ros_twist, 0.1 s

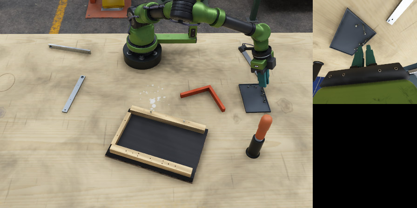R 217 480 58, 20 25 -95, -78 62 0, 12. Camera 1101 52 983, -64 1 -77, 1 100 0

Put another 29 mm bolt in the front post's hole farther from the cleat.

twist: {linear: {x: -0.010, y: 0.014, z: 0.001}, angular: {x: 0.05, y: -0.04, z: 0.05}}
gripper: {position: 0.012}
